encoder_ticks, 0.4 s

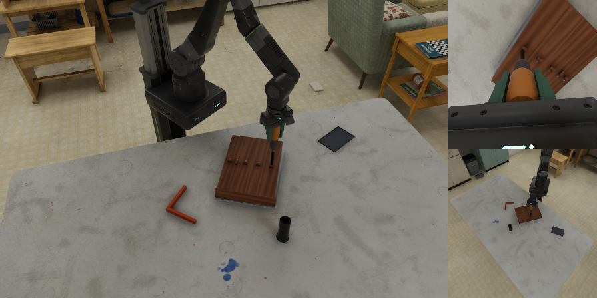R joints -6 40 90 0 50 25, 548 -12 229, 0 0 -100, -32 -95 0, 37. Torso joints 543. Base. Camera 1118 -838 1172, -50 49 -71, 72 69 -3
1976,2506,3071,2048,2613,2330,37,543,0,0,2048

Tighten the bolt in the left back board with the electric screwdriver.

1976,2514,3072,2047,2606,2330,0,543,0,0,2048
